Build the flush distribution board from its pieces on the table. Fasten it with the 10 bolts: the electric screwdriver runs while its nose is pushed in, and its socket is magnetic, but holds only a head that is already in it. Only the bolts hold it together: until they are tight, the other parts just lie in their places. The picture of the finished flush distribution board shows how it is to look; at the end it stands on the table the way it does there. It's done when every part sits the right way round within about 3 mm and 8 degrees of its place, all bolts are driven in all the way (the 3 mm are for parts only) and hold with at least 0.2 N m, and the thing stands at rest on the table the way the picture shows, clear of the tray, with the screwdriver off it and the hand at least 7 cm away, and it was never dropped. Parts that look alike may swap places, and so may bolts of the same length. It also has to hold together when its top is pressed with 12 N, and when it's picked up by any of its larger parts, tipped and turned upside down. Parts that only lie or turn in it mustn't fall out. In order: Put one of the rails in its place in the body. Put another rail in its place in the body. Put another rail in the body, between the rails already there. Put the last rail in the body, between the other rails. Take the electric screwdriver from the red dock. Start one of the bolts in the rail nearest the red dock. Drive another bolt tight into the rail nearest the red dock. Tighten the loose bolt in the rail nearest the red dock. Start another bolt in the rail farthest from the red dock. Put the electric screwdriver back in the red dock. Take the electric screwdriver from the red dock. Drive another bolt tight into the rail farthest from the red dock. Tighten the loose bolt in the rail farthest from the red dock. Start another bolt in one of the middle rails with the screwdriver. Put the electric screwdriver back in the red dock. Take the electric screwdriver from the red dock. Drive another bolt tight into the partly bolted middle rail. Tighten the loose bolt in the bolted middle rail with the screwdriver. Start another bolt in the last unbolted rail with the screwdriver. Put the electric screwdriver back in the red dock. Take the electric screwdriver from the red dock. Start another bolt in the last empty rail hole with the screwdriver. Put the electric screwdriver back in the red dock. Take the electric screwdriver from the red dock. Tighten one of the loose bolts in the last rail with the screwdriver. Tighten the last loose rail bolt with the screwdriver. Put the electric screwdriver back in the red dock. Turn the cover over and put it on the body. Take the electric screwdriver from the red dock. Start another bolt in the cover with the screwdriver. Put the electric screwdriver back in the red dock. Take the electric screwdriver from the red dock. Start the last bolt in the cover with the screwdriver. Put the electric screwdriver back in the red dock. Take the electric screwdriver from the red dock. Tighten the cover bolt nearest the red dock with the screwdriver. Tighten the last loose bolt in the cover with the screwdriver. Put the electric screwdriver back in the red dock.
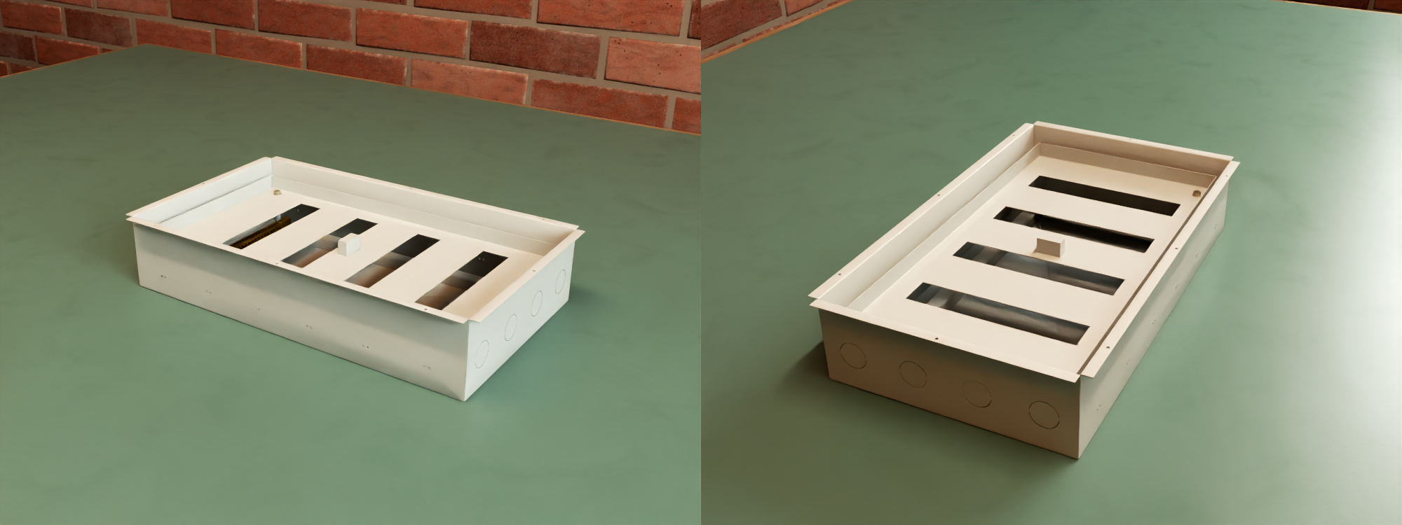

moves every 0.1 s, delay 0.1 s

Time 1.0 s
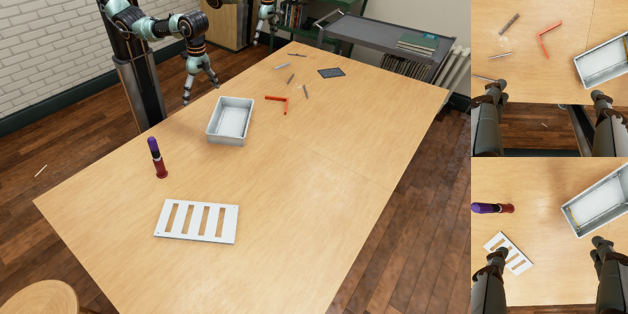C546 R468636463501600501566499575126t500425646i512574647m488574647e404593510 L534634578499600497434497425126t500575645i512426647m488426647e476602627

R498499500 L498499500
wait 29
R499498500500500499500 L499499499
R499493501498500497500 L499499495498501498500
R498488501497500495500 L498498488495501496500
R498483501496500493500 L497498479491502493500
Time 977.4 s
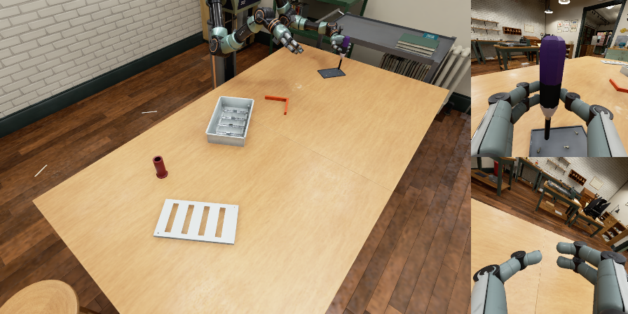C546 R566628525561535429446452431020t500481629i512518631m488518631e479656601 L659681643505511401400501495024t500521645i512480646m488480646e587670747

L501497491501506500500
L499497496501503500500
L499498499
hold
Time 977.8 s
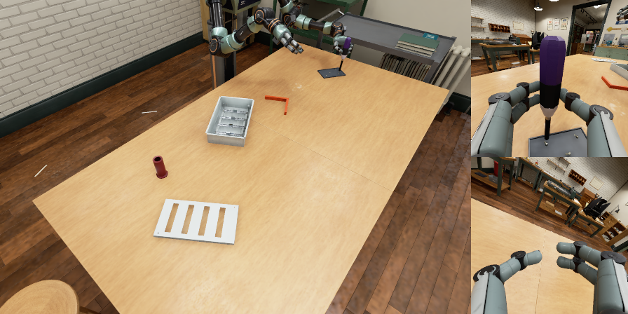C546 R566628525561535429446452431020t500481629i512518631m488518631e478656601 L659681639497512401400500503024t500521645i512480646m488480646e593666740

L499498501500500500500
hold
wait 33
L500500501
L500504502
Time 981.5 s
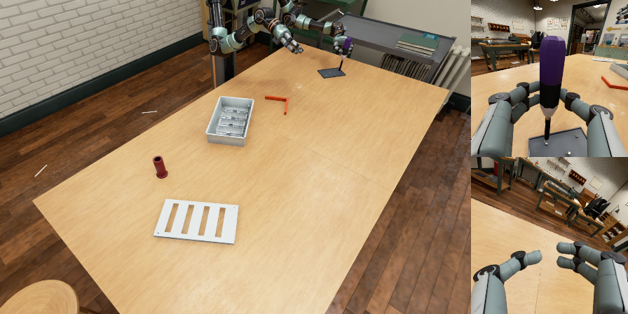C546 R566628525561535429446452431020t500481629i512518631m488518631e478656601 L659681639497512401400500503024t500521645i512480646m488480646e593666740

L499506502
L499508503
L499507502
L500505502
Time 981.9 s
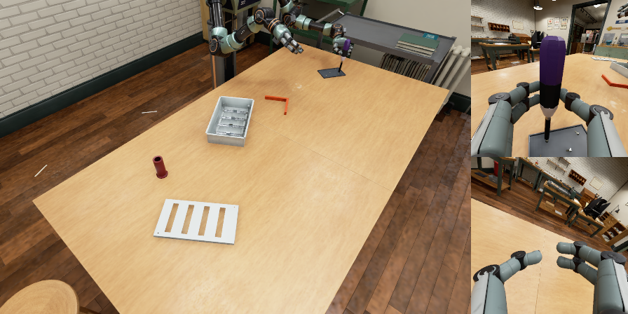C546 R566628525561535429447452431020t500481629i512518631m488518631e478656601 L659684640497512401400500503024t500521645i512480646m488480646e593666740

L500502501
L499501501
hold
hold
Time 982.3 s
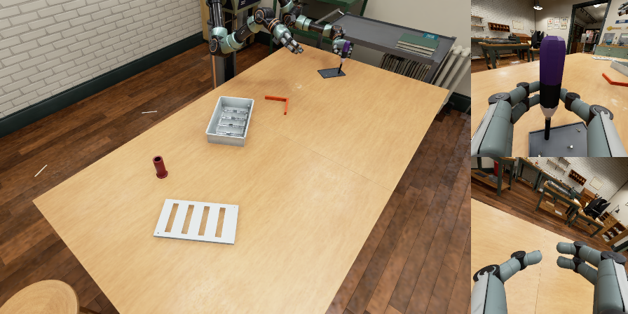C546 R566628525561535429447452431020t500481629i512518631m488518631e478656601 L659686640497512401400500503024t500521645i512480646m488480646e593666739

hold
hold
hold
hold
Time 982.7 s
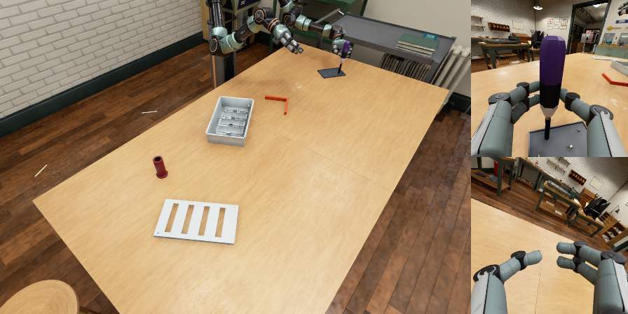C546 R566628525561535429446452431020t500481629i512518631m488518631e478656601 L659686640497512401400500503024t500521645i512480646m488480646e593666739

hold
hold
hold
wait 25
L500499500500497500500
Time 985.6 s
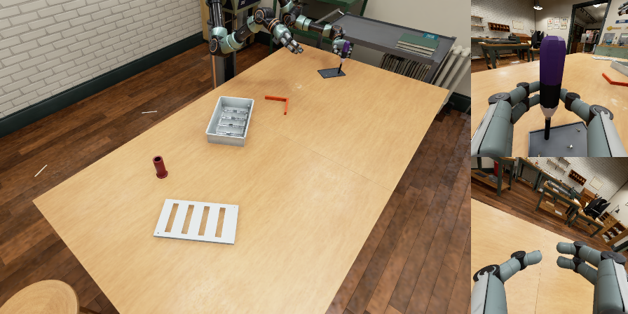C546 R566628525561535429446452431020t500481629i512518631m488518631e478656601 L659686640497512401400500503024t500521645i512480646m488480646e593666739

L500499500500492500500
L499499499500487500500
L499499499500483500500i500519493
L499499499500481500500
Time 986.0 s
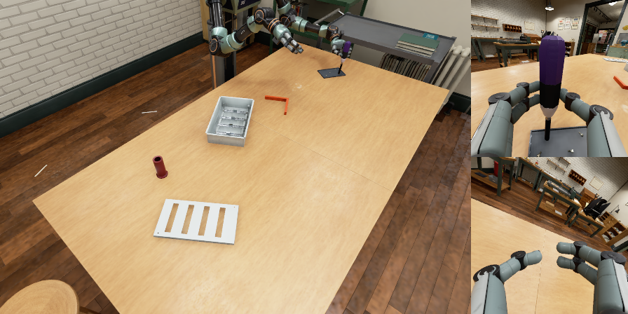C546 R566628525561535429446452431020t500481629i512518631m488518631e478656601 L660686639511513401401500489024t500521645i512480646m488480646e588669741

L499500499500480500500
L499500498500480500500
L500499498500481500500m500518493
L500499498499483500500
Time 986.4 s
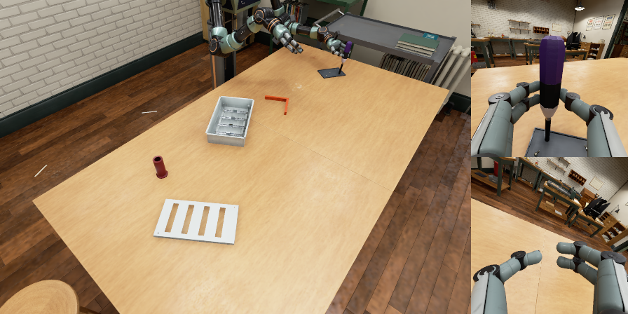C546 R566628525561535429446452431020t500481629i512518631m488518631e479656601 L661686638540513409408500460024t500521645i512480647m488480646e576675741

L500499499499488499500
L499498500500493499500
L499498501500496500500
L500496501
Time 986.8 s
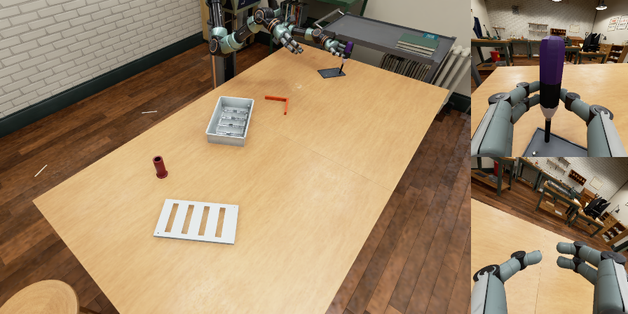C546 R566628525561535429446452431020t500481629i512518631m488518631e479656601 L661686638554513417416500446024t500521645i512480646m488480646e568677738

L501490500
L501485499
L501484498
L501487499
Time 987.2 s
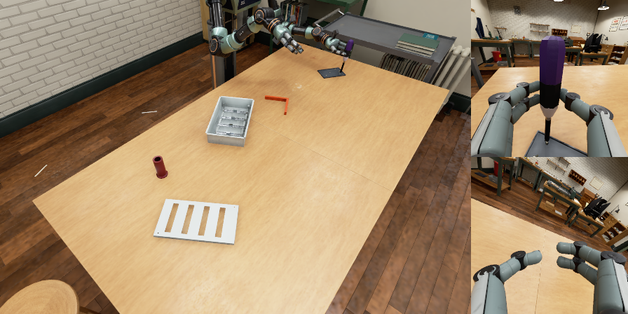C546 R566628525561535429446452431020t500481629i512518631m488518631e479656601 L661683638554513417416500445024t500521645i512480646m488480646e568677737

L501491500
hold
L499499501
hold
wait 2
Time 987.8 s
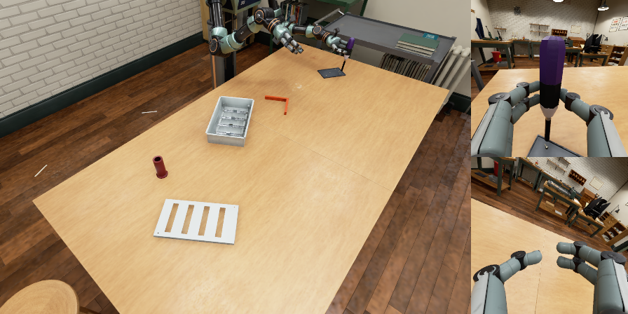C546 R566628525561535429446452431020t500481629i512518631m488518631e479656601 L662680637554512417416500445024t500521645i512480646m488480646e568676736

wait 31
L498497500500502499500
L497495499501504497500
L494494498503506494500
L491493497505509492500
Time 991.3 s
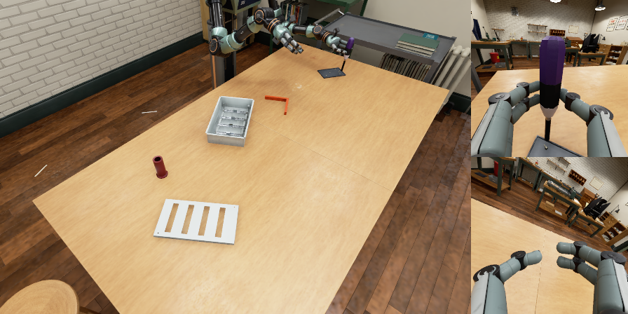C546 R566628525561535429446452431020t500481629i512518631m488518631e479656601 L661680637552512415415502448024t500521645i512480646m488480646e569676737

L488492497507513490500
L486492497507516487500
L485494497506517486500
L484496499506517486500
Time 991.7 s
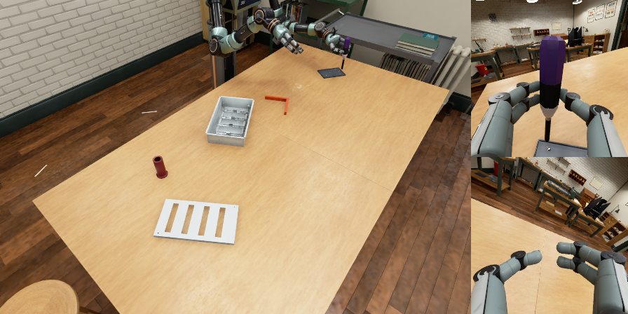C546 R566628525561535429446452431020t500481629i512518631m488518631e478656601 L656677635538514408408520465024t500521645i512480646m488480646e572676738

L483499501506517486500
L483501503505517486500
L483504506504517486500
L484506508503517486500
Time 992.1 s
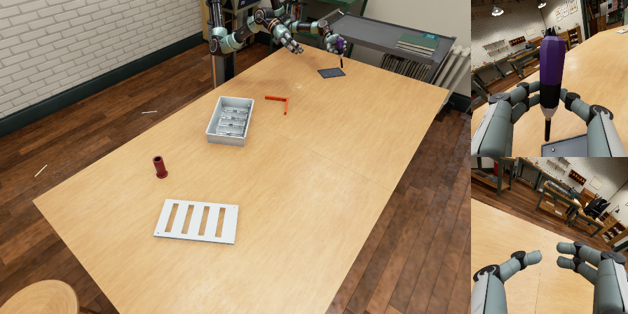C546 R566628525561535429446452431020t500481629i512518631m488518631e478656601 L649678634517516403410542491024t500522645i512480646m488480646e576675741

L483507510503517485500
L483508512502518485500m500517494
L483510514501518486500
L485511516499517486500
